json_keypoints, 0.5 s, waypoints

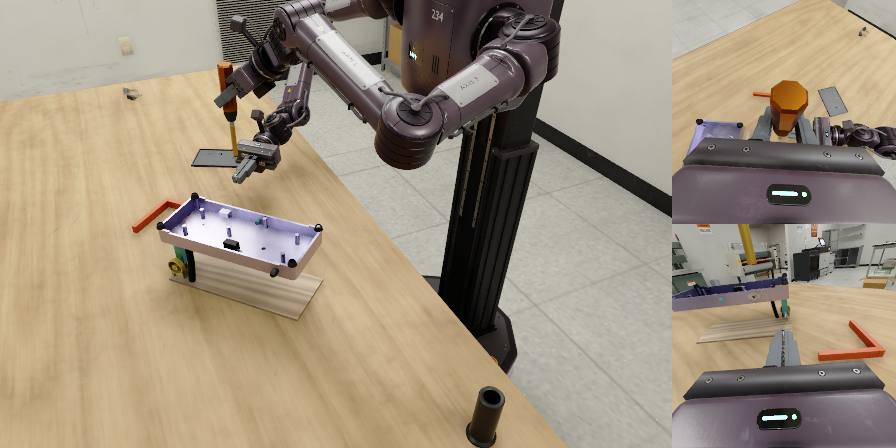R 527 -166 102, 71 69 -14, 69 -72 -2, 2. L 541 -124 327, 53 -55 -65, -72 -69 0, 29. Base. Camera 757 924 782, -33 -73 -60, -91 41 0
{"right": {"points": [441.0, -248.7, 119.1, 519.0, -158.5, 102.1, 534.0, -174.2, 101.5]}, "left": {"points": [477.9, -57.4, 404.6, 523.2, -140.5, 326.8, 558.7, -106.7, 326.9]}, "base": [0.0, 0.0, 0.000]}

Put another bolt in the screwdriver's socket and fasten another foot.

{"right": {"points": [452.9, -229.8, 122.2, 529.1, -137.4, 109.8, 543.5, -151.5, 109.8]}, "left": {"points": [479.8, -73.9, 347.9, 531.1, -152.8, 270.9, 559.2, -124.4, 270.8]}, "base": [0.0, 0.7, 0.000]}
